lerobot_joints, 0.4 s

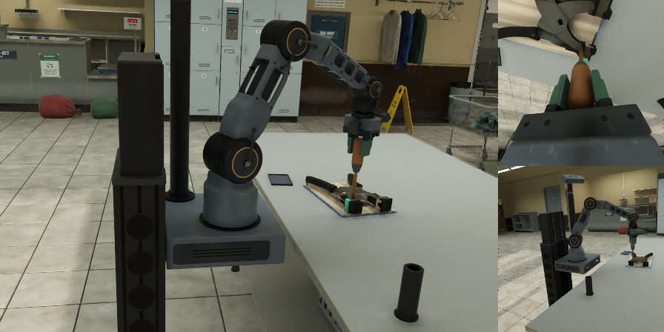R joints -24 20 98 1 61 -9, 476 184 198, 0 0 -100, 54 -84 0, 34. Torso joints 430. Base. Camera -151 -1150 567, 20 93 -29, 98 -20 5
{"j1.pos": -23.6, "j2.pos": 20.3, "j3.pos": 98.4, "j4.pos": 0.8, "j5.pos": 61.4, "j6.pos": -9.5, "grip.pos": 36, "t1.pos": 430.0, "forward.pos": 0.0, "left.pos": 0.0, "turn_left.pos": 0.0}

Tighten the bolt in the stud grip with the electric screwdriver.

{"j1.pos": -23.6, "j2.pos": 20.4, "j3.pos": 98.5, "j4.pos": 0.7, "j5.pos": 61.2, "j6.pos": -9.4, "grip.pos": 26, "t1.pos": 429.7, "forward.pos": 0.0, "left.pos": 0.0, "turn_left.pos": 0.0}
